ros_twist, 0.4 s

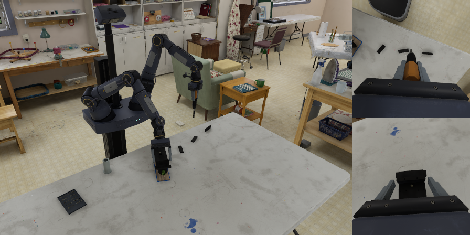R 632 -28 112, 64 -30 -71, -43 -90 0, 86. L 402 400 302, -1 0 -100, -25 97 0, 28. Base. Camera 1646 -680 1081, -70 52 -50, 59 81 1

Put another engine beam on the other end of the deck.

right_twist: {linear: {x: -0.039, y: 0.020, z: 0.043}, angular: {x: 0.00, y: 0.00, z: 0.00}}
right_gripper: {position: 0.086}
left_twist: {linear: {x: 0.000, y: 0.000, z: 0.000}, angular: {x: 0.00, y: 0.00, z: 0.00}}
left_gripper: {position: 0.000}
cmd_vel: {linear: {x: 0.000, y: 0.000}, angular: {z: 0.000}}
